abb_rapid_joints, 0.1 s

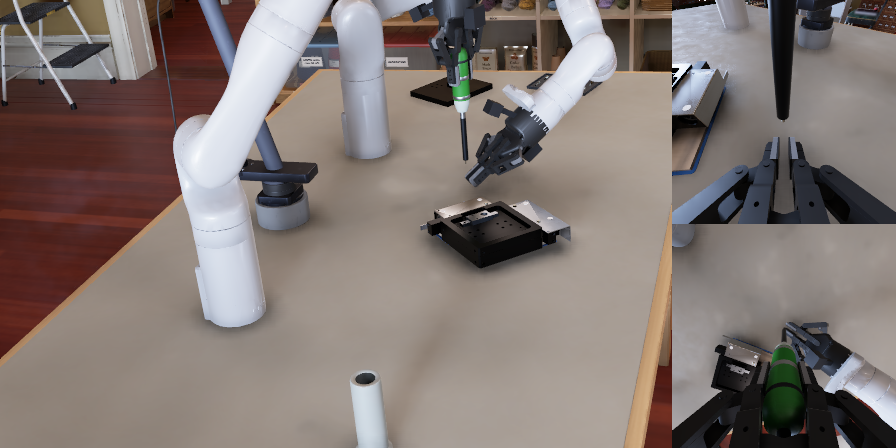R joints 42 40 -40 68 26 80 78, 320 148 247, 2 -1 -100, 38 93 0, 31. L joints -30 74 -50 99 10 63 122, 340 165 36, -63 -54 -56, -65 76 0, 10. Camera 810 -1582 851, -36 82 -44, 93 35 -12
T_ROB_R: MoveAbsJ [42.4,40.3,-39.9,68.3,26.5,80.1,77.9], vmax, fine, tool0;
T_ROB_R: g_MoveTo 30.6;
T_ROB_L: MoveAbsJ [-29.9,73.9,-50.4,98.6,9.5,63.2,122.2], vmax, fine, tool0;
T_ROB_L: g_MoveTo 10.0;

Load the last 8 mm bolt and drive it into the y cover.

T_ROB_R: MoveAbsJ [42.8,39.5,-40.2,65.7,25.9,83.3,78.5], vmax, fine, tool0;
T_ROB_R: g_MoveTo 0.4;
